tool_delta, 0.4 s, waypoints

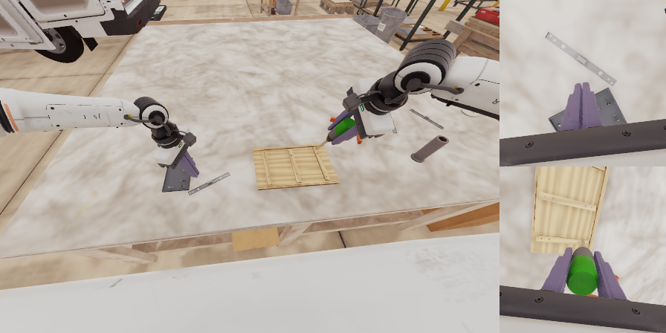R 268 374 380, -5 93 36, -13 -37 92, 38. L -200 509 322, 13 99 -2, -26 1 -97, 2. Base. Camera 554, 0 82 57, 100 0 0

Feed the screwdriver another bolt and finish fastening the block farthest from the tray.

R577543474513500500490 L594496493512534568498 B500500500
